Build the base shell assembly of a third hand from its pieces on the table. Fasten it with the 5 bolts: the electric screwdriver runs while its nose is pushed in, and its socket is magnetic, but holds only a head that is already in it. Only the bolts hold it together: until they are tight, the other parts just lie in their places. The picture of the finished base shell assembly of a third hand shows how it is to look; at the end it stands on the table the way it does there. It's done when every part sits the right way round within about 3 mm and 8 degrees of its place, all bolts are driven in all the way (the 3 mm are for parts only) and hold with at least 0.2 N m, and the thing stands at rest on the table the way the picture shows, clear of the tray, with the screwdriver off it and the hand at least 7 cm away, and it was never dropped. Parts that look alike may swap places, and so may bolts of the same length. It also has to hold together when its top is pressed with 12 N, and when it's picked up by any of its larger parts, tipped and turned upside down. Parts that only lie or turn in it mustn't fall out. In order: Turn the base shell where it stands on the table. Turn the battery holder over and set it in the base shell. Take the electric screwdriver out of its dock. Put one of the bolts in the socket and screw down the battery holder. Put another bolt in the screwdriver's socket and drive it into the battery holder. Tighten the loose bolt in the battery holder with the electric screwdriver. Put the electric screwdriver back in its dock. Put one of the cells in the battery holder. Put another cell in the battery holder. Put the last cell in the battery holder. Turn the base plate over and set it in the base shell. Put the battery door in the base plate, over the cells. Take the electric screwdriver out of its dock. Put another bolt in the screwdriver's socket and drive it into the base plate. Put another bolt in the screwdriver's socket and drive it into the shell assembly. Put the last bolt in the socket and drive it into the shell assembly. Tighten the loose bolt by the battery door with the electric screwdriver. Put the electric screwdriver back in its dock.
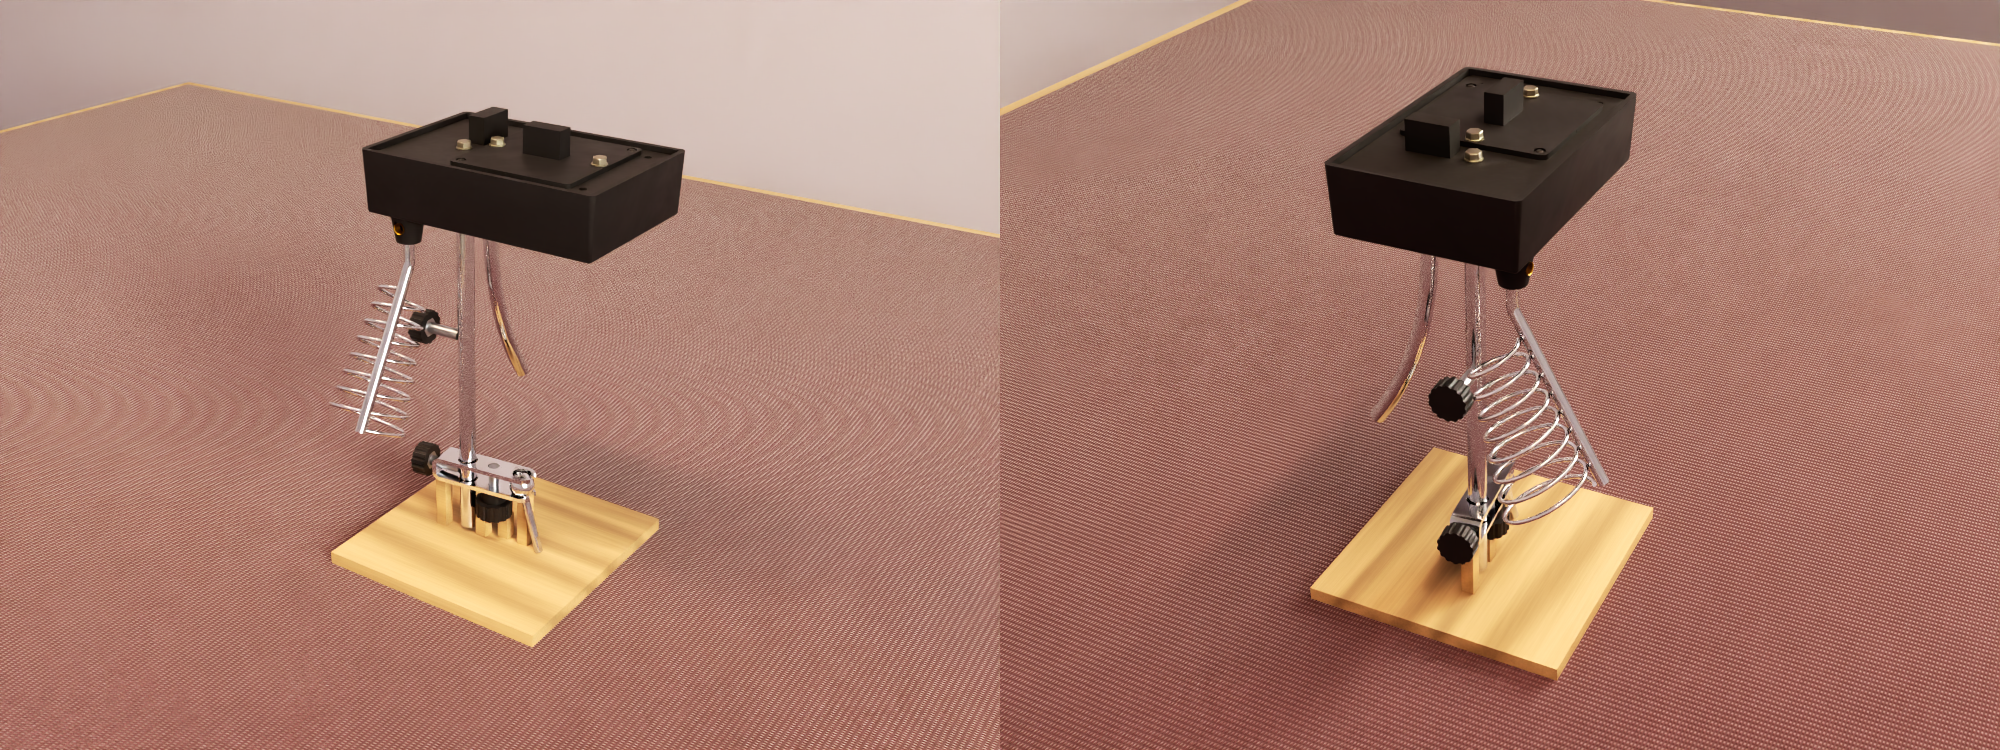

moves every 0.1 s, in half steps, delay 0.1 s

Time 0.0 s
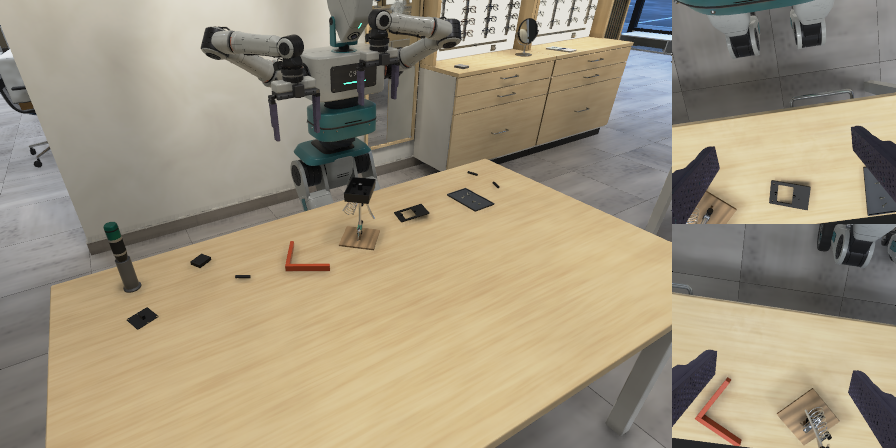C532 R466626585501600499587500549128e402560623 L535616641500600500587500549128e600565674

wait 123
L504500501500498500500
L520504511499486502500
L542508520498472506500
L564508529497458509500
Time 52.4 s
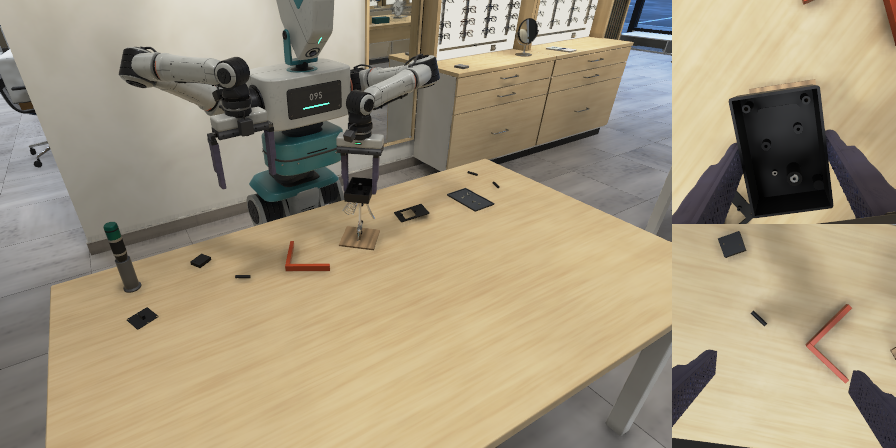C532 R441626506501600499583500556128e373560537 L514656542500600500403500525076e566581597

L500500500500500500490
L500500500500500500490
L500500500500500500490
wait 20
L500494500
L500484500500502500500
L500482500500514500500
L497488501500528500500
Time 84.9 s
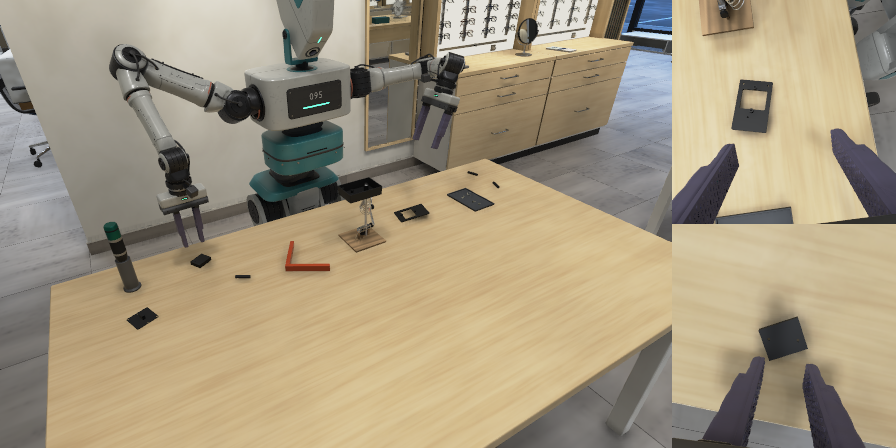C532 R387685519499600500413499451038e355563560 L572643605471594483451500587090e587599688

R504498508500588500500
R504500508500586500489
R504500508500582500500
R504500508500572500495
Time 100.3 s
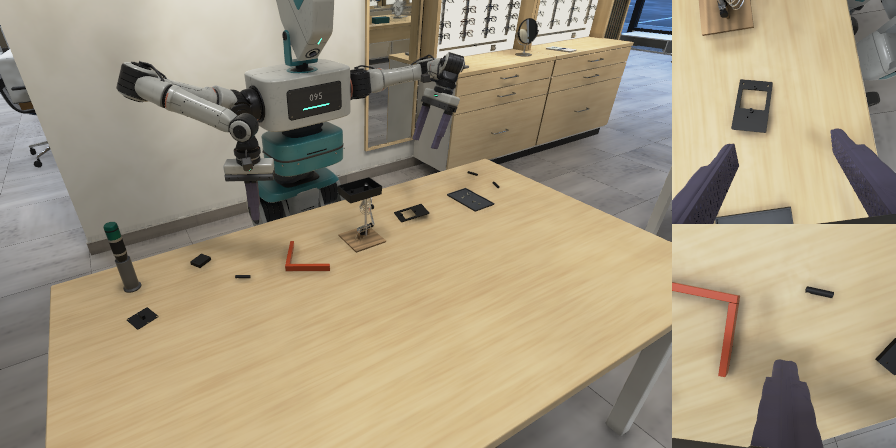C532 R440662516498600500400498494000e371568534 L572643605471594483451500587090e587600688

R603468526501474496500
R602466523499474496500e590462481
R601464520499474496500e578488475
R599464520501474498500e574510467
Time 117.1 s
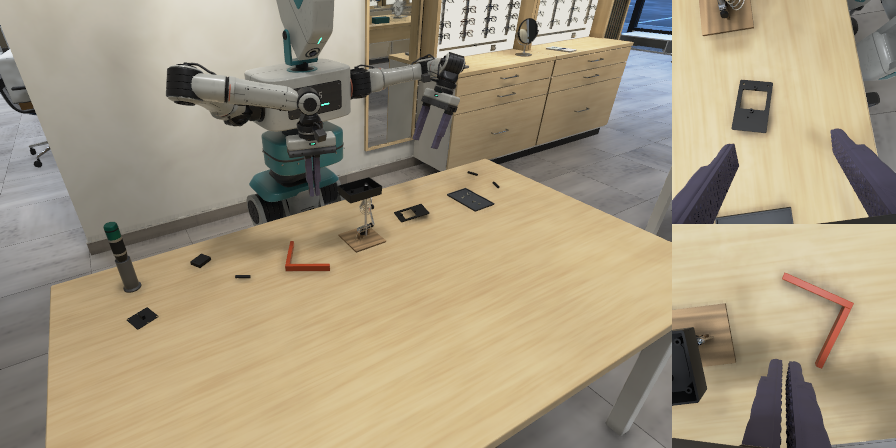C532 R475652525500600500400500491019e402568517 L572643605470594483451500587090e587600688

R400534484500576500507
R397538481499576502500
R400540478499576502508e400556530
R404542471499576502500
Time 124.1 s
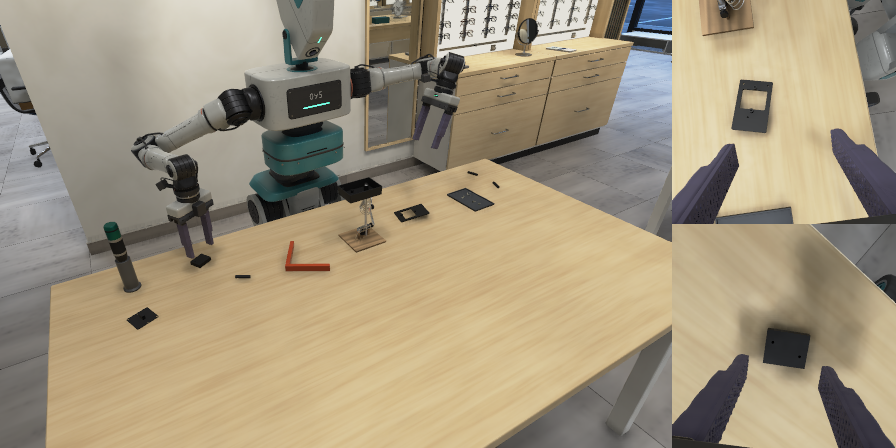C532 R393689517500600500549500587068e347631573 L572643605470594483451500587090e587599688

R490542505e506522521
R494534504501500498500
R497528503e508522513
R499524502
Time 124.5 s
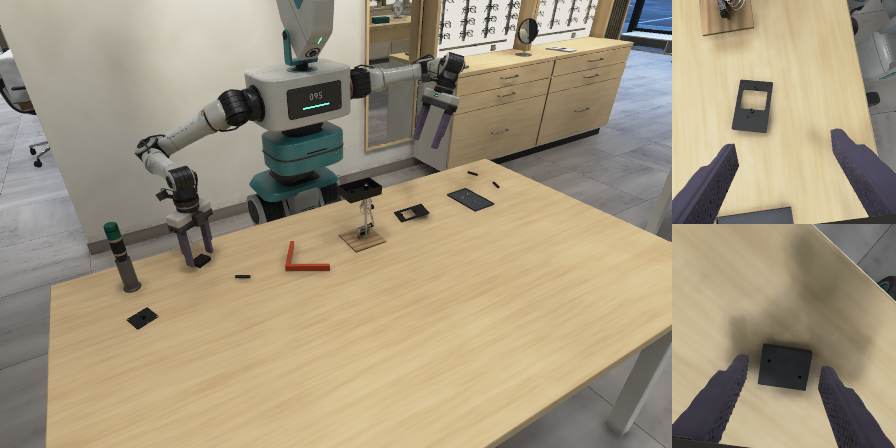C532 R391698518501600500549499587068e348635578 L572643605471594483451500587090e587600688

R499516502
R499508502
hold
hold
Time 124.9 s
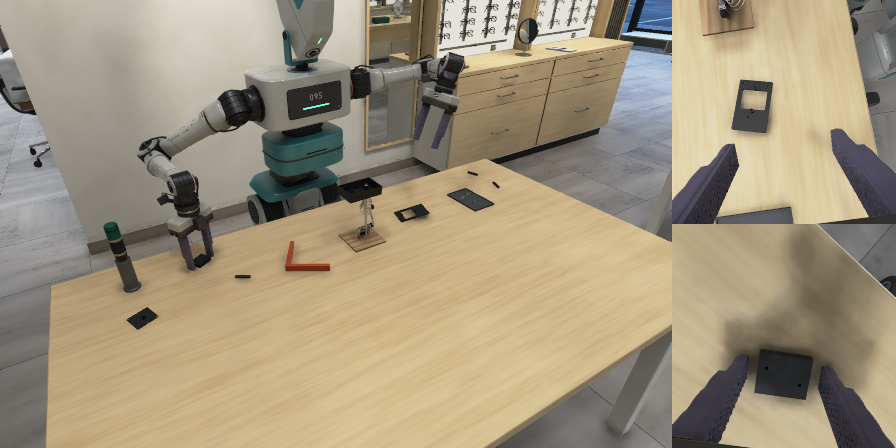C532 R391701518501600500549499587068e348636578 L572643605470594483451500587090e587600688

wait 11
R500500500500500500460
R500500500500500500460
R500500500500500500460
hold
R500500500500500500460
R500500500500500500490
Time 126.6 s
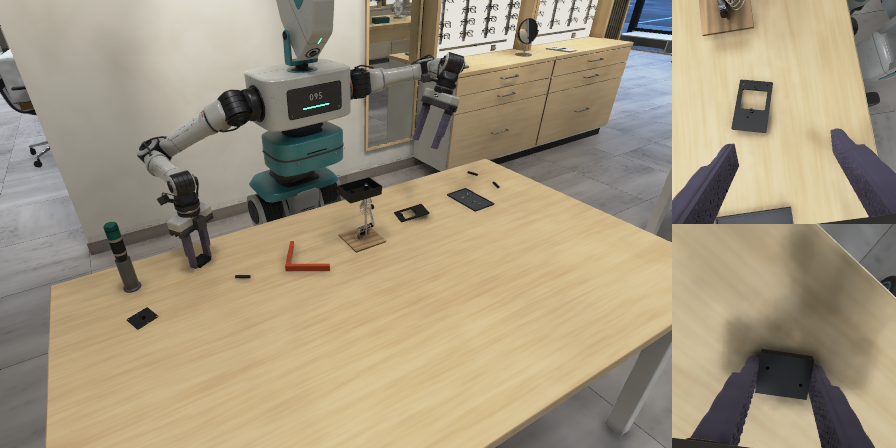C532 R391701518501600500549499587047e348636578 L572643605470594483451500587090e587600688

R500500500500500500490
R500500500500500500490
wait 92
L500500500500500500493
R502486501 L489496488494506506500
R506466502501500498500 L472490470483514513480
R519454506504498495500 L452480448470524520500
R536450512508496490500 L434470432460530527486
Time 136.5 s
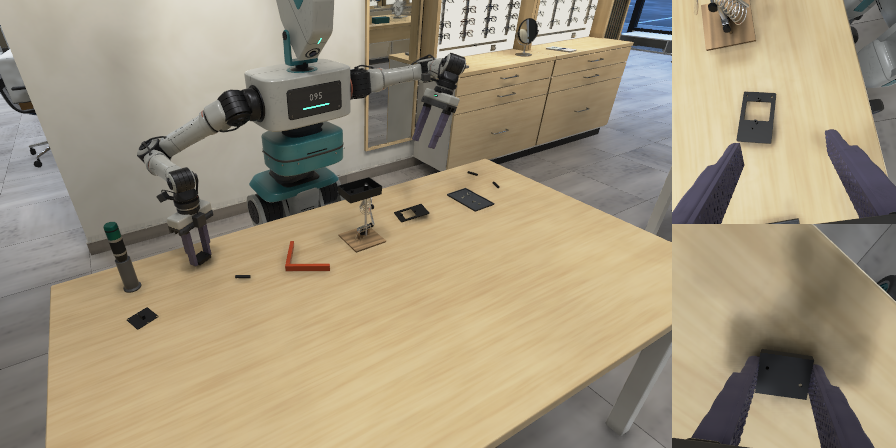C532 R391697518502600500549499587047e348636578 L570642602465591479455503589070e587600688

R562450516513492481500 L423464422450532530500
R587450522517488474500 L418460416446532531486e507498485
R599452526518488470500e504486449 L416458416442528529500
R599452526518488470500e497472451 L420458417438524528486e509506478
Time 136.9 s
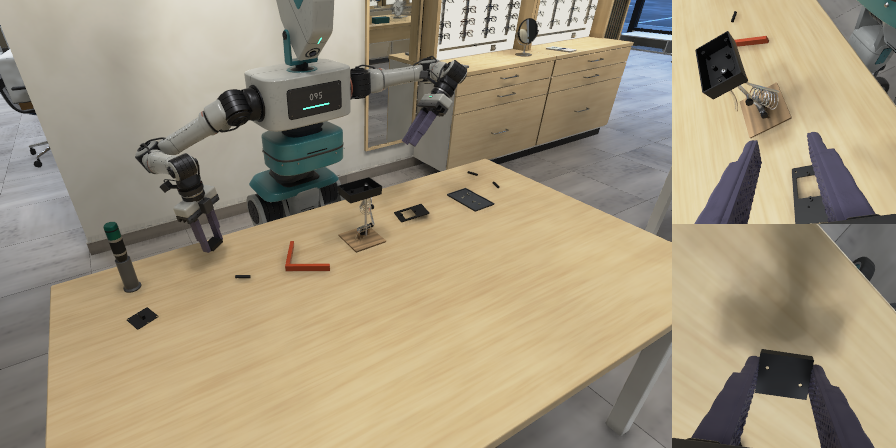C532 R407684523517598511541483590047e349634568 L551633583438567460477533592042e589600683

R599450526517488468500 L421460419434522527500
R599448524516488465500 L423460420433518524488
R599448524516488465500e510484457 L428462424436512523500
R600446522516490465500 L433456429436506521494
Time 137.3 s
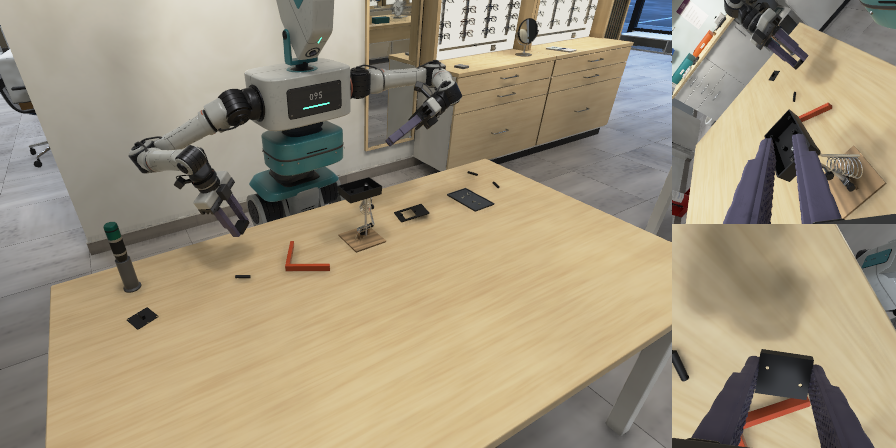C532 R429674528537589525526464590047e351629557 L534625566420530448480569570016e592604674

R597446524516490465500 L445464444446502516500
R595446525514490465500 L461474460462500513500
R592446526512492464500 L478486478479500508500e502520475
R592444526512492464500 L492496493
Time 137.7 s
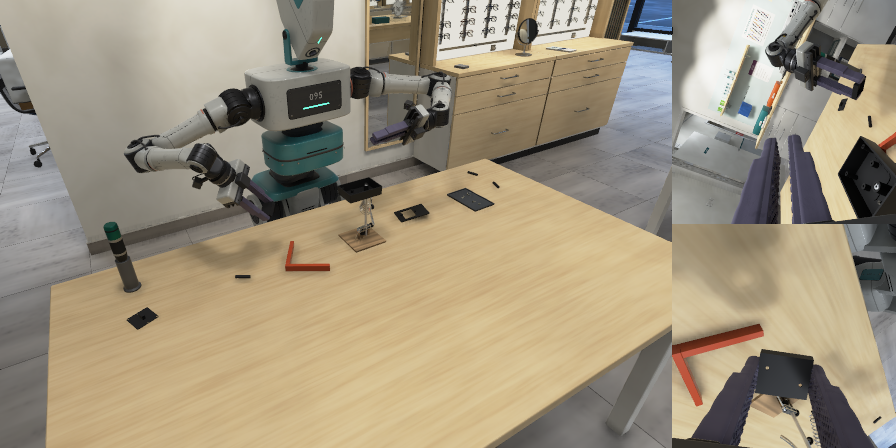C532 R447663533553577537510451587047e353625550 L524619555417504444474585545010e593611666

R594444529512492464500 L498498499497498501500
R595446531512494464500 L500500500
R588450527509496465500 L502500501500500500500
R578456517508498469500
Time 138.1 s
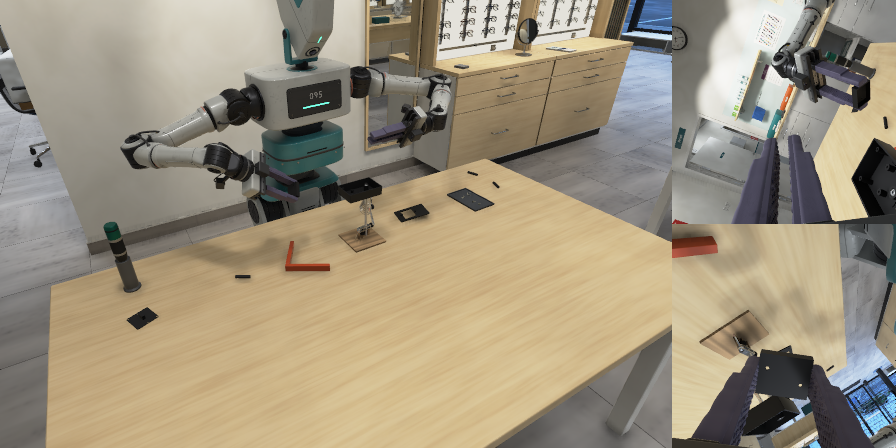C532 R467651540567558547491443582047e356618541 L523618554418500443472587541010e593612665

R575460514508498469500
R578456519509496467500
R583448523509496465500
R591442526509498465500e575582483 L500500500
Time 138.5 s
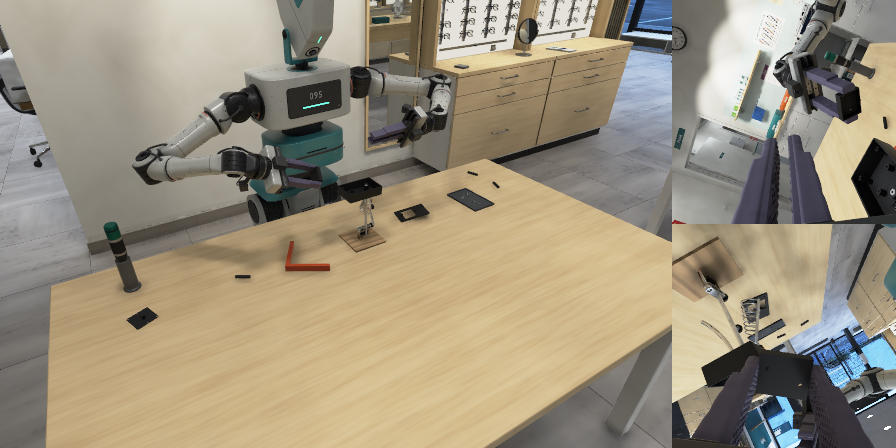C532 R487640545578534553473443577047e369635535 L523618554417501444472587542010e593611665

R593442524509498465500
R591444524509498465500
R585450522509500467500
R566460516506502475500
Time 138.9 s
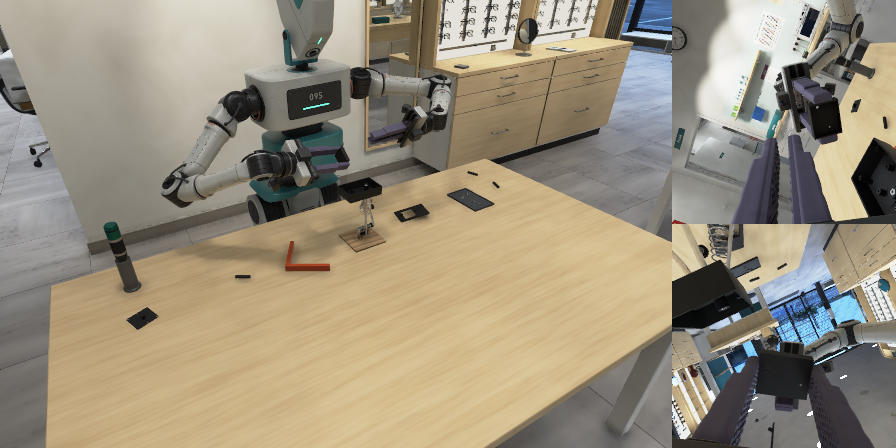C532 R507628551582509557456447572047e388650532 L523618554417501444472587542010e594612665

R544472508504502482500
R520486502
hold
hold
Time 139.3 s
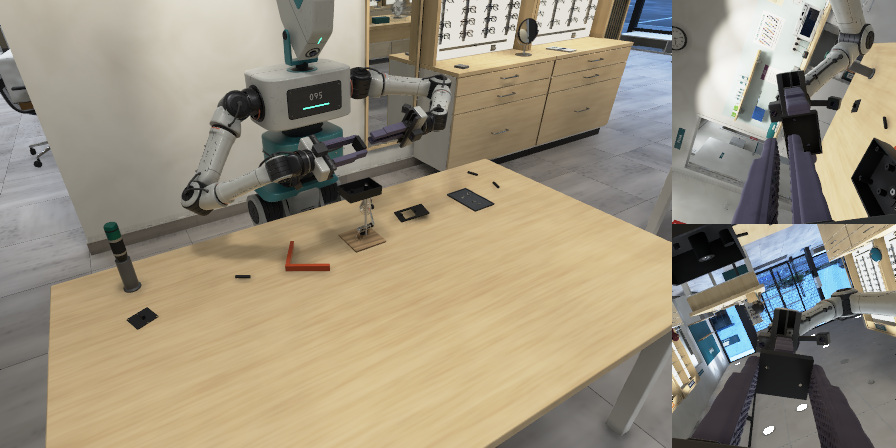C532 R515623553582499557451450571047e394654532 L523618554417501444472587542010e593612665

hold
hold
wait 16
L495500496
L487502489
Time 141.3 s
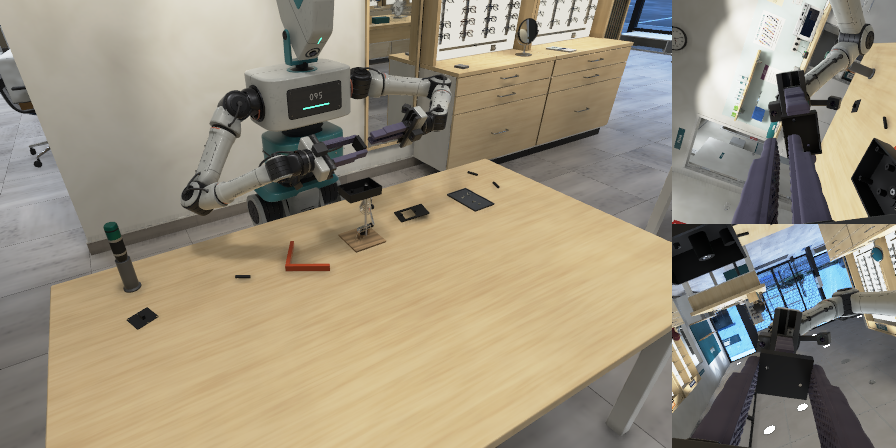C532 R515623553583499556451450571047e394654532 L523618554417501444472587542010e593612665

L480502485
L478502484499500502500
L480500483e503500478
L480500485
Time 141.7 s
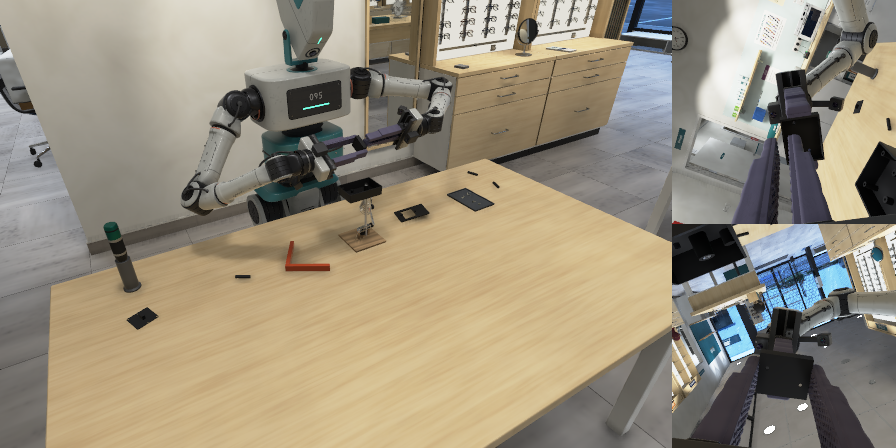C532 R515623553583499556451450571047e394654532 L518618551417500444471586541010e594613661

R501500498 L483500488
hold
hold
hold
